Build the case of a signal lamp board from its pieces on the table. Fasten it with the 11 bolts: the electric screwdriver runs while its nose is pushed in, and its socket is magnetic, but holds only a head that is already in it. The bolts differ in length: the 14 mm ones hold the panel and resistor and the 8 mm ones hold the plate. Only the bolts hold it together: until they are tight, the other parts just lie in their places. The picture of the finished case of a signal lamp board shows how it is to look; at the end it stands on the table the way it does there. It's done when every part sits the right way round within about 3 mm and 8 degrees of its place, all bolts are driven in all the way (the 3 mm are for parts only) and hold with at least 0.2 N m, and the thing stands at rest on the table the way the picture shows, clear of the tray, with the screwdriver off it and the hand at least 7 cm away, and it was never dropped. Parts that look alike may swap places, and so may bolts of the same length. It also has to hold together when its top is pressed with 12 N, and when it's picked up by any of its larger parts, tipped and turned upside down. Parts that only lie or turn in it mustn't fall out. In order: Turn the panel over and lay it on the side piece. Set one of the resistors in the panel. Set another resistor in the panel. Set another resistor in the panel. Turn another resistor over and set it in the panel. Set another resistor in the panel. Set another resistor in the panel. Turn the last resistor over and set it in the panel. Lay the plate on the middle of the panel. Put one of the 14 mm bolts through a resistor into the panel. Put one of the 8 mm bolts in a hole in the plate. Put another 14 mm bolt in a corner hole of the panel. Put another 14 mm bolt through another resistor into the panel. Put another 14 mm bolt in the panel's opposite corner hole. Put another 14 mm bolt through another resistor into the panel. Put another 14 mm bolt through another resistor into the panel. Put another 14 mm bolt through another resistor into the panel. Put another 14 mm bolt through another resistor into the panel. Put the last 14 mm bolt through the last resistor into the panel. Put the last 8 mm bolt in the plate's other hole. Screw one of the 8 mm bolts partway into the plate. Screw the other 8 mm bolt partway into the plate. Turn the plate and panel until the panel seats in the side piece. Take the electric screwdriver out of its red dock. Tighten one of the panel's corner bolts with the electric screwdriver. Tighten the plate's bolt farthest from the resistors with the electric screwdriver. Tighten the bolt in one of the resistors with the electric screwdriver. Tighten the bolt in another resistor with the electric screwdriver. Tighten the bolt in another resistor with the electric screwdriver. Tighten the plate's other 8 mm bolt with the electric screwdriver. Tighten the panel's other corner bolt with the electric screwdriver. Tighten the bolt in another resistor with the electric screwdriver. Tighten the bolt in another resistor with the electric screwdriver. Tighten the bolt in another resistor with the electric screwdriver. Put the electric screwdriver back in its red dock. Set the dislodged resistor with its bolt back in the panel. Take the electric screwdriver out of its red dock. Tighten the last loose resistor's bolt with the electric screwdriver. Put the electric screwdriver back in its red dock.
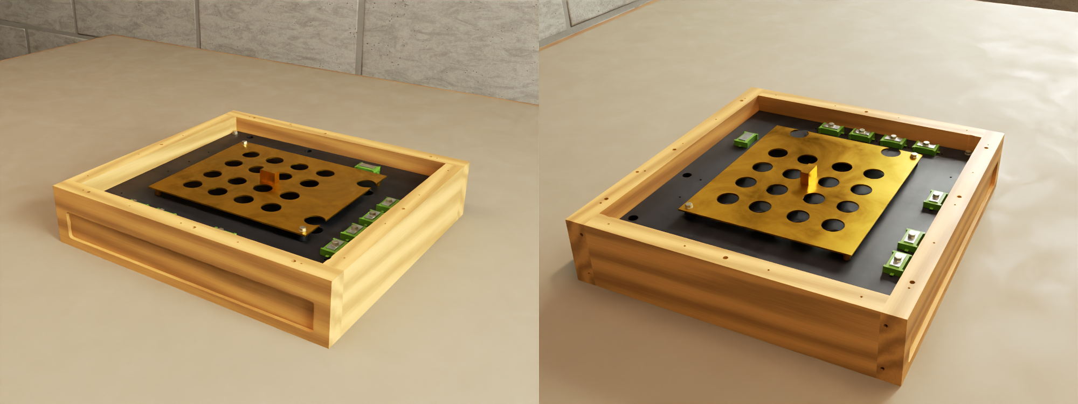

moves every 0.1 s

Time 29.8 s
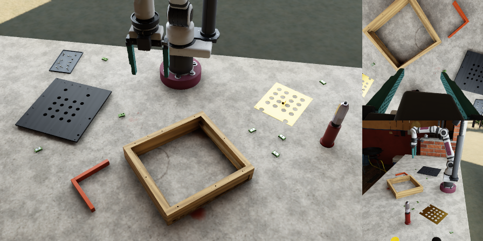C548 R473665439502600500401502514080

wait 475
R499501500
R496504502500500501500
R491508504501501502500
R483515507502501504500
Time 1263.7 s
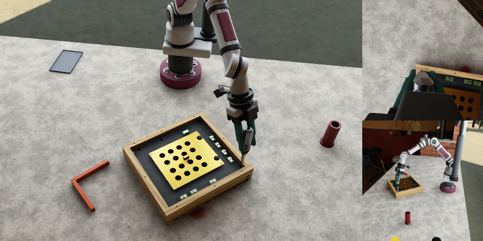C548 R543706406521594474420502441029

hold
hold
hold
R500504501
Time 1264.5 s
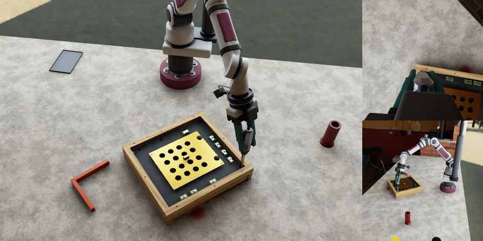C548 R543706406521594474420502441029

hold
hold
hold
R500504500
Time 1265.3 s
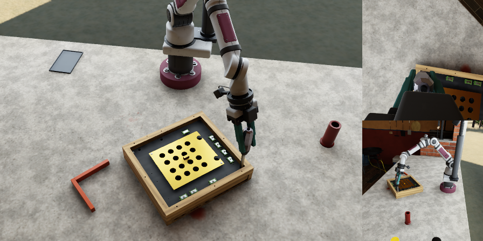C548 R543706406521594474420502441029

hold
R500504500
hold
hold
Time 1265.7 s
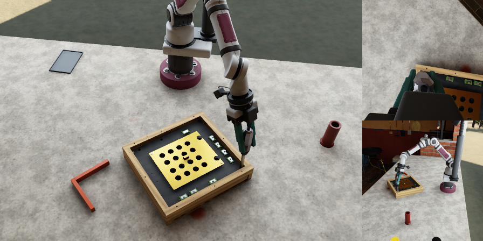C548 R543706406521594474420502441029

hold
R500504501
hold
R500504500
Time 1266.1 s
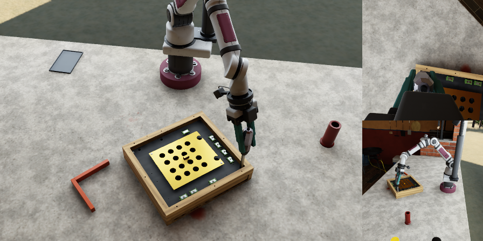C548 R543706406521594474420502441029

R500504500
hold
hold
hold
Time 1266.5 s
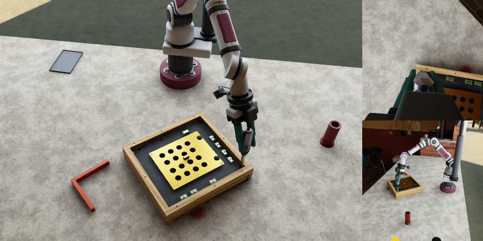C548 R543707406521594474420502441029

hold
hold
hold
hold
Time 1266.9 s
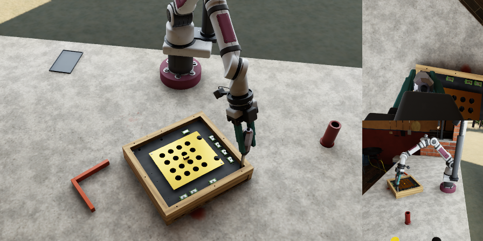C548 R543707406521594474420502440029

R500502500
R500500500
R500500501
hold
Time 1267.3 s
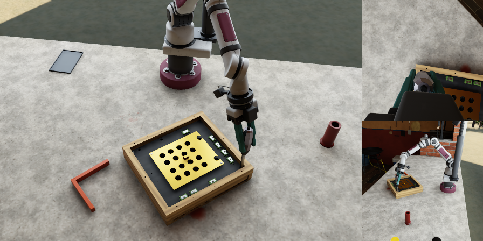C548 R543706406521594473420501440029

R500501500
hold
hold
hold
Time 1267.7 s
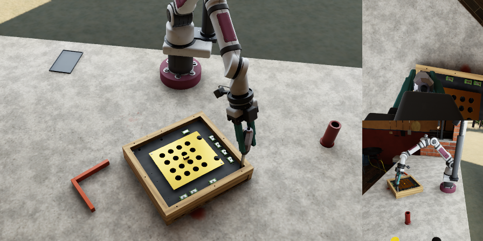C548 R543706406521594474420502441029

hold
hold
hold
hold
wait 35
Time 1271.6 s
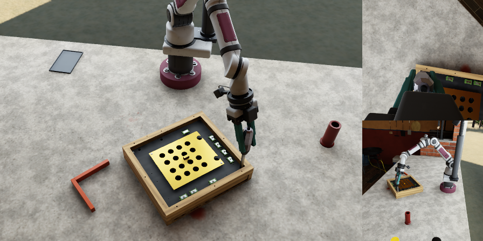C548 R543706406521594474420502441029

hold
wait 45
R500500500
R500499500
R500497501
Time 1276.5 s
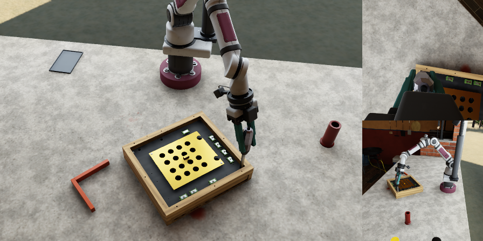C548 R543706406521594474420502441029

R500495501
R500491501
R500488500
R500487500
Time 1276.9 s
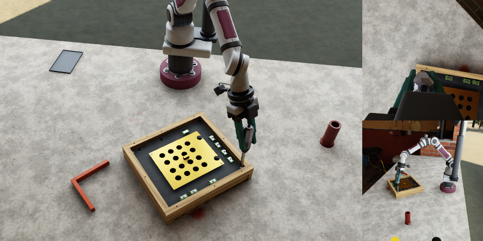C548 R543703407521594474420502441029

R498487501
R491492508
R482498515
R480502516
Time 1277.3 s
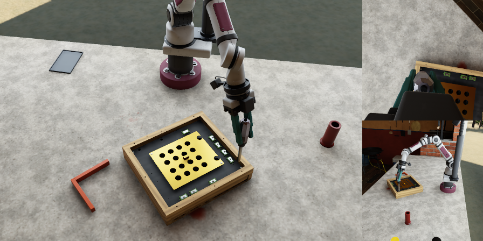C548 R540700409522594473420502440029

R484504513501500500500
R491504508
R496503503
R499503501
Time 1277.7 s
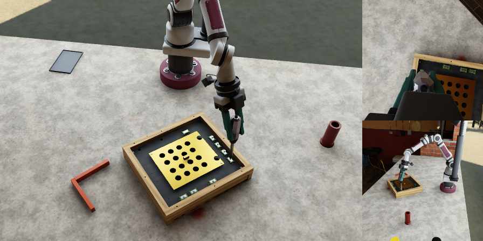C548 R534702413522594474420502441029

R500502500
R501501500
hold
R500501500
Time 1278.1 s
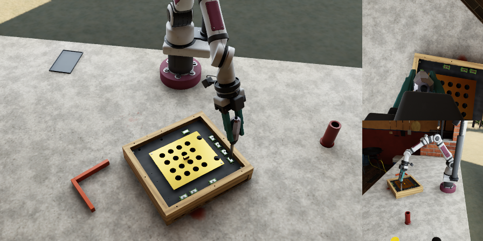C548 R535702413522594474420502441029

R500501500
R501502500
R501502500
hold
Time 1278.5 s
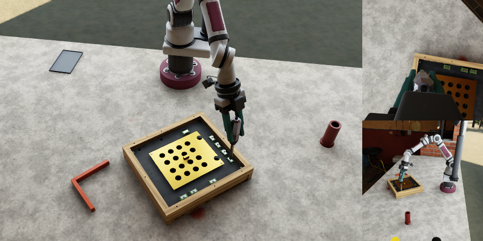C548 R535703413521594474420502441029

R500503500
R500503500
hold
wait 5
R501502500
